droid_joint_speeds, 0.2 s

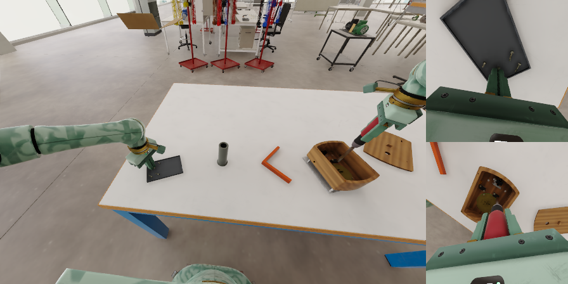R joints 86 56 -58 68 122 -129 -6, 564 -476 962, 2 1 -100, 87 -49 1, 35. L joints 88 55 -102 99 102 -81 142, 483 304 775, 0 0 -100, -94 33 0, 2. Torso joints 265. Base. Head 6 48. Camera 175 8 1298, 67 6 -74, 10 -100 0

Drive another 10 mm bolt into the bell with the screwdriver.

[0.02, 0.02, -0.02, 0.05, 0.02, -0.02, 0.08, 0.78, 0.00, 0.00, 0.00, 0.00, 0.00, 0.00, 0.00, 0.96, 0.000, 0.000, 0.000, 0.00, 0.00, 0.00]
